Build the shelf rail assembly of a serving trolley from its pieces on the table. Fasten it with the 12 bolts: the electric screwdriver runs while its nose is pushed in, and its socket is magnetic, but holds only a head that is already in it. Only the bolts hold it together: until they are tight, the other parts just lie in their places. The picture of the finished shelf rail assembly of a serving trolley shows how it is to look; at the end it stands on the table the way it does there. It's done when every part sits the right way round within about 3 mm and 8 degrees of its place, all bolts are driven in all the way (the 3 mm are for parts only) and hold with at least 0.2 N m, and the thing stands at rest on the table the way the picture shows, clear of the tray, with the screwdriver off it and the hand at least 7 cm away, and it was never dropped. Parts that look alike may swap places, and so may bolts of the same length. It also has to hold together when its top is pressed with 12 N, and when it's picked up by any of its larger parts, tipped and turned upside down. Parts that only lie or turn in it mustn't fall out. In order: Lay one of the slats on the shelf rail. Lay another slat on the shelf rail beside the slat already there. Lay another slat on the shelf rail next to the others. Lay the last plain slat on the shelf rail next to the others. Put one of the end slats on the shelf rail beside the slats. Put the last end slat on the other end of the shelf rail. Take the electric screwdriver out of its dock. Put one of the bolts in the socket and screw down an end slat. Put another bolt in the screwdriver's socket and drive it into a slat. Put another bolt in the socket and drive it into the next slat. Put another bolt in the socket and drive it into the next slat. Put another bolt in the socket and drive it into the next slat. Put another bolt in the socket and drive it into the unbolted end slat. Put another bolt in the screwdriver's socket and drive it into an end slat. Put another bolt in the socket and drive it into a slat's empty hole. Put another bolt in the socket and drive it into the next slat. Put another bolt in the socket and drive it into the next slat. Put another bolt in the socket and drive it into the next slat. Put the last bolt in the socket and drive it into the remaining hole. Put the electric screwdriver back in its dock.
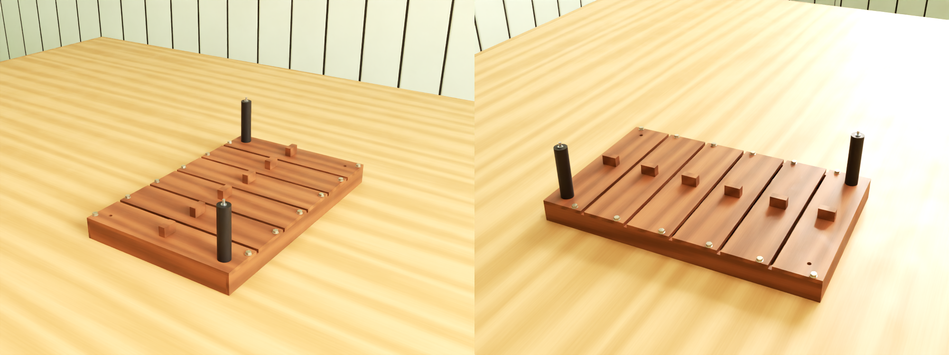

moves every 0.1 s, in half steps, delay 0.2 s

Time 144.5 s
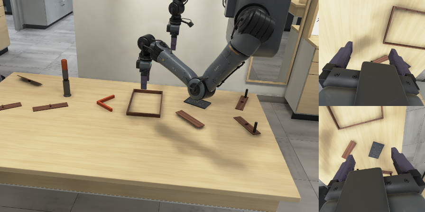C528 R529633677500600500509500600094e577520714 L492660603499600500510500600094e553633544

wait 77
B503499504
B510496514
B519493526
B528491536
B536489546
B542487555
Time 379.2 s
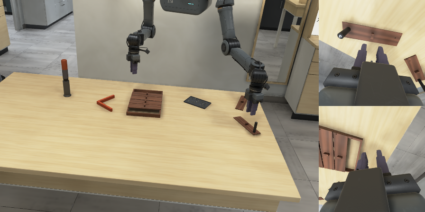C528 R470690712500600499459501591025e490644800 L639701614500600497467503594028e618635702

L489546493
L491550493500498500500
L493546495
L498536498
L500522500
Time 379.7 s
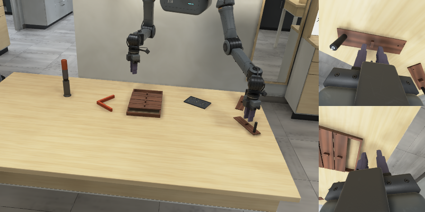C528 R470690712500600499459501591025e490644800 L636712612500600497466503594028e620633699

L502514500
hold
L500502500
L498500500500500500472
hold
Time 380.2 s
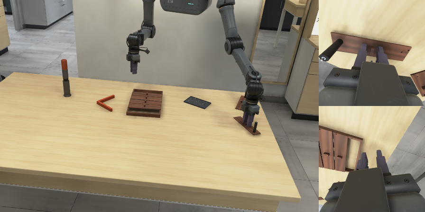C528 R470690712500600499459501591025e490644800 L636718612500600497466503594028e621632697

L500500500
hold
hold
hold
hold
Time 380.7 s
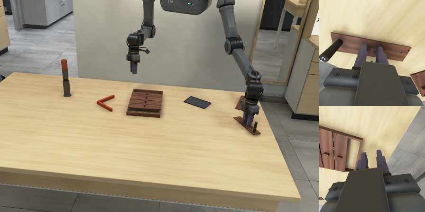C528 R470690712500600499459501591025e490644800 L636718612500600497466503594019e621632697

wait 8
L500498500
L500492500
L500482500
L500466502
L500450500
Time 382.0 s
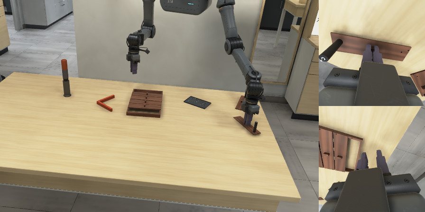C528 R470690712500600499459501591025e490644800 L636717612500600497466503594007e621632697

L500434498
L498424498
L498430500
L500442502
L500460502
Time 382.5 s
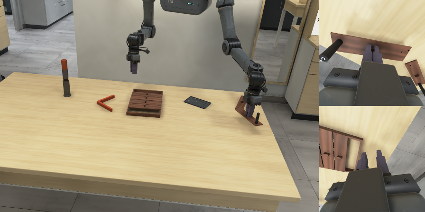C528 R470690712500600499459501591025e490644800 L636702612500600496466503594007e618635700

L500474500
hold
L500496498
hold
hold
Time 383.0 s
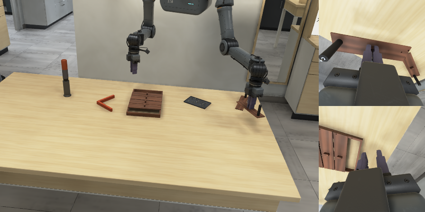C528 R470690712500600499459501591025e490644800 L636692612500600497466503594007e615635700

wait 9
B500500499
B501499491
B502497478
B503495464
B504493451
B505491441
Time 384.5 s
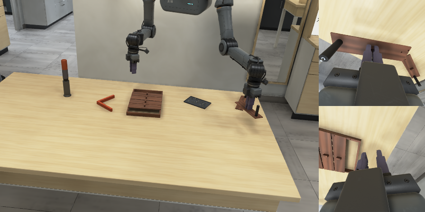C528 R468690714500600499462501592025e490644802 L631692609500600497469503595007e612635698

B505491434
B505490430
B506490429
L500500502 B506491432
B505492438
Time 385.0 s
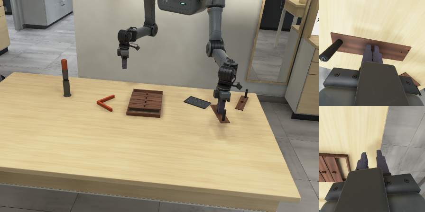C528 R451690734500600499484501599025e494644814 L586692594499600497491503600007e588635685

B504492446
B503494456
B503496469
B502498484
hold
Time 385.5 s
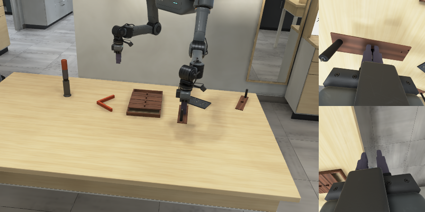C528 R440690756500600499507501600025e500644825 L540692590499600497514503599007e563635677

hold
hold
hold
hold
hold
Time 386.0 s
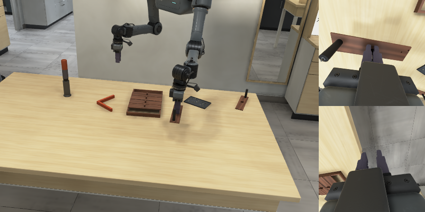C528 R439690759500600499509501600025e500644826 L534692590499600497517503599007e559635677

hold
hold
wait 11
L498500500500498500500
L491500505500490500500
L479500512500478500500
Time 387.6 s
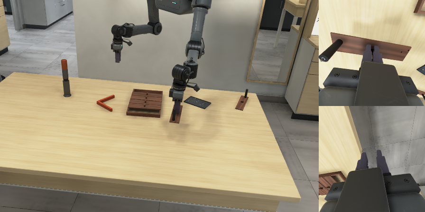C528 R439690759500600499509501600025e500644826 L534692590499600497517503599007e559635677

L465500526500462500500
L452500538502446502500
L435500548502432502500
L425500551502420500500
L423502551502416500500
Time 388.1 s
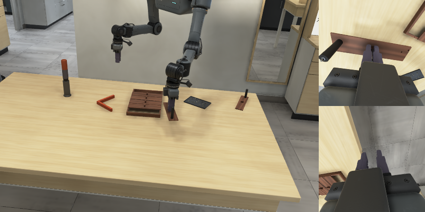C528 R439690759500600499509501600025e500644826 L525692597499600498481502598007e557637682

L425502551500418502500
L427500551500418502500
L425500551502418502500
L431504546502424500500
L440512539502432500500
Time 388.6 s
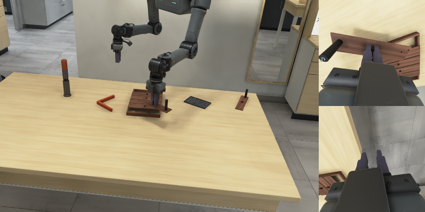C528 R439690759500600499509501600025e500644826 L504692612500600498416501554007e552639689

L457528529500448500500
L472540519500466500500
L487546510500484500500
L494546503
L500534502500500500500
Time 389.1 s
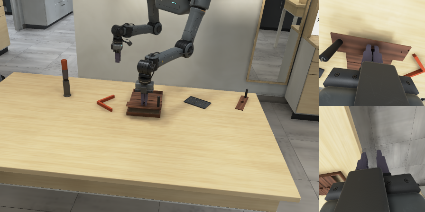C528 R439690759500600499509501600025e500644826 L491699620501600499400501507007e546638690

L500518502
hold
hold
L500500498
hold
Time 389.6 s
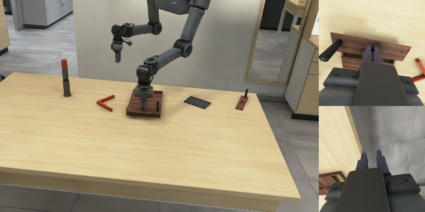C528 R439690759500600499509501600025e500644826 L491706621501600499400501506007e544638691

hold
hold
L500498500500498500500
hold
hold
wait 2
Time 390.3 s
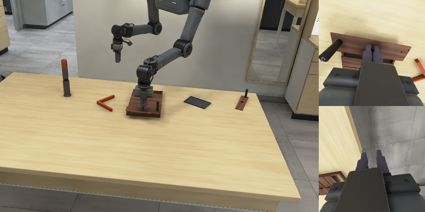C528 R439690759500600499509501600025e500644826 L491706620501600499400501506007e544638691

hold
hold
hold
L500500500
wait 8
L500500502
L501500506
L500500514
L501502526
L500506534
L500512536
L500514530
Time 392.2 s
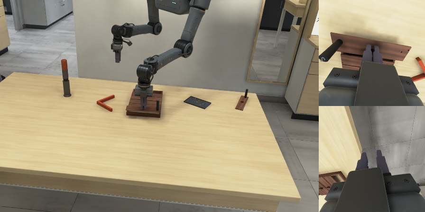C528 R439690759500600499509501600025e500644826 L491706624501600499400501506007e545639693

L501518522498500502500
L500520514
L501520506
L500516500
L500512498
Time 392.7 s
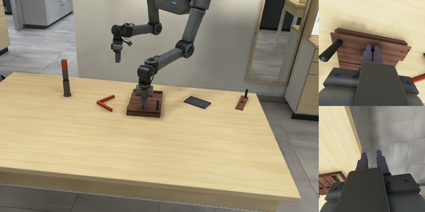C528 R439690759500600499509501600025e500644826 L491710631500600498400500506007e548641699

L500508500
L500504500
hold
hold
hold
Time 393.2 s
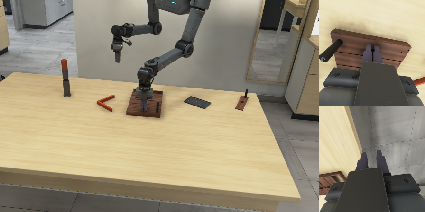C528 R439690759500600499509501600025e500644826 L491713631500600499400500506007e547641699

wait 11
L500500498500502498500
hold
hold
L500502500500500500500
hold
hold
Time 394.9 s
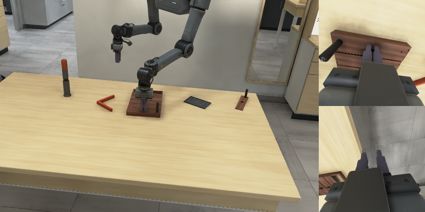C528 R439690759500600499509501600025e500644826 L491713631500600498400500507007e547641699

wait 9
L502500500
hold
L502500500
hold
hold
hold
hold
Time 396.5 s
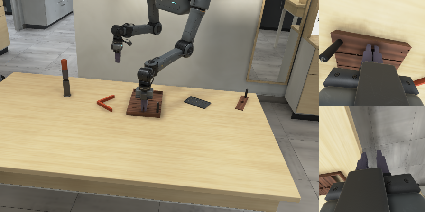C528 R439690759500600499509501600025e500644826 L491713631500600498400500507007e547641699

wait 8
L500500500500500500515
L500500500500500500513
hold
hold
L500498500
L500492498
L502480498500500500506
L502458500
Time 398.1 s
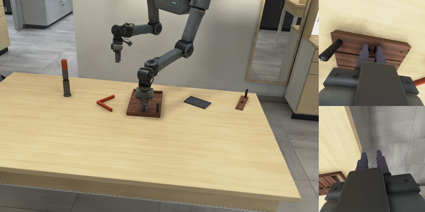C528 R439690759500600499509501600025e500644826 L491713631500600498400500507020e547641699

L502440500
L500430502
L498430502
L498448502
L500466500
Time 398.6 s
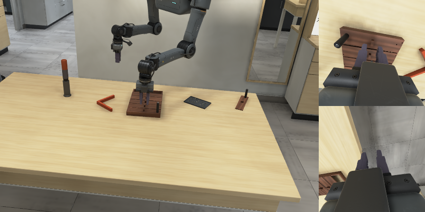C528 R439690759500600499509501600025e500644826 L491700631500600498400500507026e551642698

hold
L500496500
hold
hold
hold
hold
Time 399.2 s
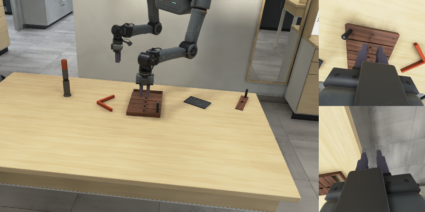C528 R439690759500600499509501600025e500644826 L491692631500600498400500507026e552642696

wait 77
B500500501
B499500507
B499500515
B498499525
B497499533
B497499541
L500500500 B496499549
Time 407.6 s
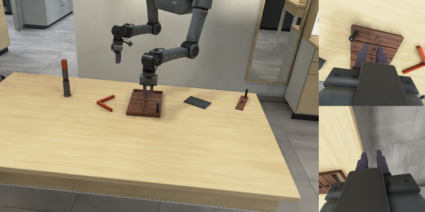C528 R440690755500600499505501600025e498644824 L498692629500600498400500502026e556642697

B495498556
B495498562
B495498567
B494498571
B494498575
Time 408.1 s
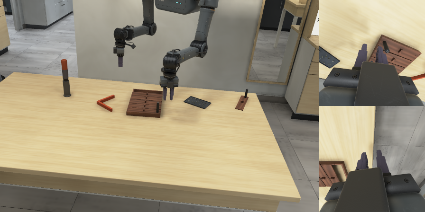C528 R446690738500600499485501599025e490644818 L528692627500600499402500482026e571642704

B494498577
B494498579
B494498579
B494498578
B493498577
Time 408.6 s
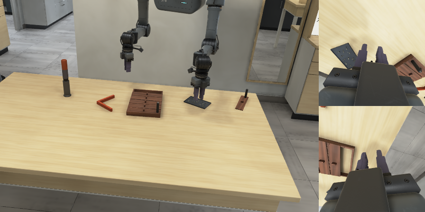C528 R461690717500600499457500590025e480644806 L571692633501600499411500455026e591642721

B494498574
B494498570
B495498566
B495498560
B496498553
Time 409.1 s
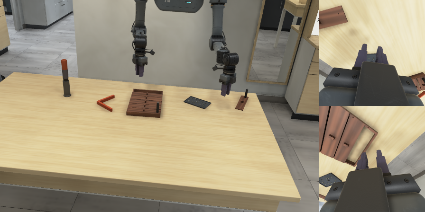C528 R482690701500600499433500574025e474644791 L612692653501600499428500431026e605642742

B496499547
B497499539
B497499531
B498499522
B499500513
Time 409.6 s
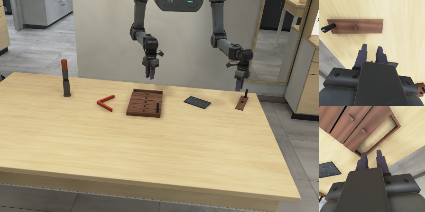C528 R498690693500600499419500559025e472644780 L635692672501600499443500418026e610642758

hold
hold
hold
hold
hold
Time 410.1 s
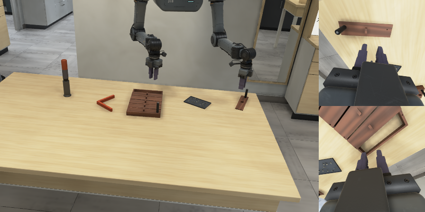C528 R502690692500600499417501556025e472644778 L639692677501600499447500415026e611642762

hold
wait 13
L502500500
L509500505500496500500
L520502512502492500505
L530510517504488500500
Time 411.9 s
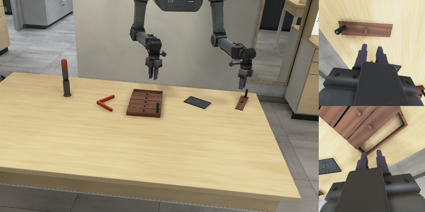C528 R502690692500600499417501556025e472644778 L639692677501600499447500415026e611642762

L534518518502486500500
L530526517502488500500
L520532514502490500504
L511528505500494498497
L504522502
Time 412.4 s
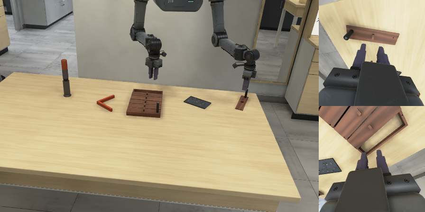C528 R502690692500600499417501556025e472644778 L647696681501600502456502410031e613642762

L500512500
hold
hold
hold
hold
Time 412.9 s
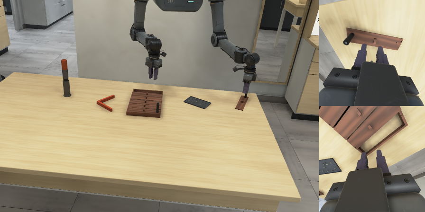C528 R502690692500600499417501556025e472644778 L648701682502600502458503409028e612642762

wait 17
L500502500
L500508500
L498516498
L493530495
L491544493
L491550495
L492550499
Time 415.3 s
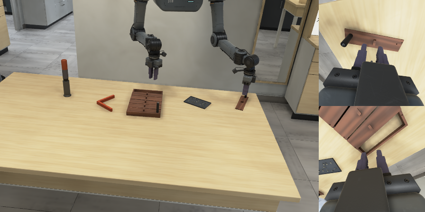C528 R502690692500600499417501556025e472644778 L648704681502600502458503409028e611641761

L496542498
L498530498500500500500
L500518500
L502510502
hold
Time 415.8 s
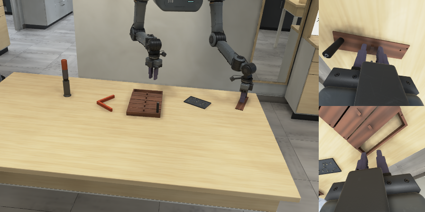C528 R502690692500600499417501556025e472644778 L646716680502600502458503409028e608641757

L500502498
L500500498500500500472
hold
hold
hold
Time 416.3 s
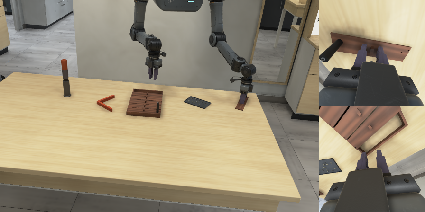C528 R502690692500600499417501556025e472644778 L646718680502600502458503409028e608640757

hold
hold
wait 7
L500498500
L500490500
L500480500
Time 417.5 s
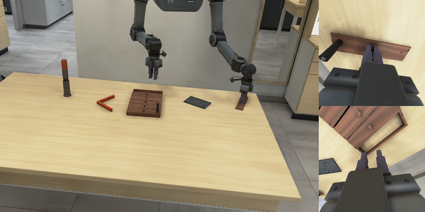C528 R502690692500600499417501556025e472644778 L646718680502600502458503409007e608640757

L502464500
L502448500
L502432500
L500424498
L498432498
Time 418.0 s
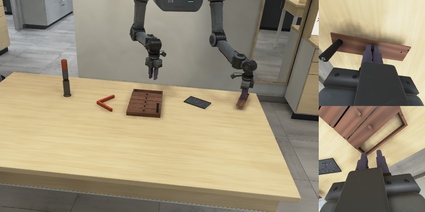C528 R502690692500600499417501556025e472644778 L646710680502600502458503409007e609641759

L498446500
L498462500
L498476500
L500488500
hold
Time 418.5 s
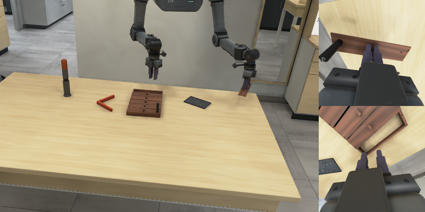C528 R502690692500600499417501556025e472644778 L646693680502600502458503409007e614641762

hold
hold
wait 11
B498499494
B493497484
B488496473
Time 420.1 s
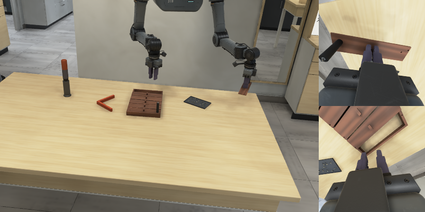C528 R502690692500600499417501556025e472644778 L646692680502600502458503409007e614641762

B483495463
B479493453
L500500502 B476492444
B473491437
B470490431
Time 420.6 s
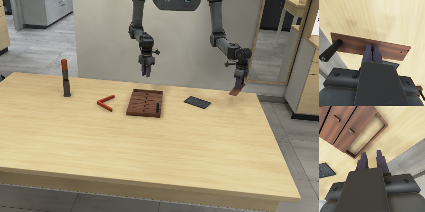C528 R488690704500600499424501565025e468644792 L630692675502600502448503415007e608641760

B467490427
B466490425
B466490424
B467490424
B468490426
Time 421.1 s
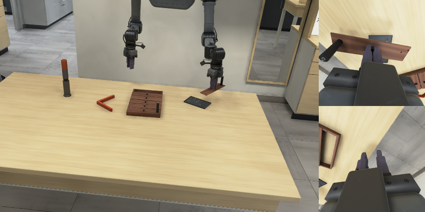C528 R461690736500600499444501583025e466644827 L589692671503600502427503432007e591641758

B470490430
B472491436
B475492443
B479493451
B483494461
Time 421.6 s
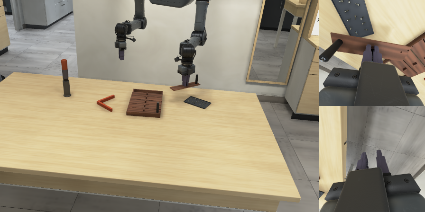C528 R443690776500600499469501595025e473644862 L548692678503600501411503454007e575641761

B487496471
B492497481
hold
hold
hold
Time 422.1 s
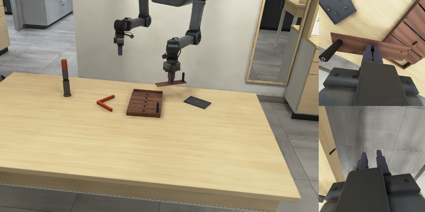C528 R439690797500600499483501598025e480644878 L530692686503600500406503467007e567641764

hold
hold
hold
hold
hold
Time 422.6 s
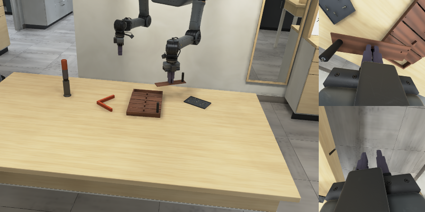C528 R439690797500600499483501598025e480644878 L529692685503600500406503467007e567641764

hold
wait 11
L498500502500506500500
L494500503500516500500
L489500507500532500500
L483498510502550502500
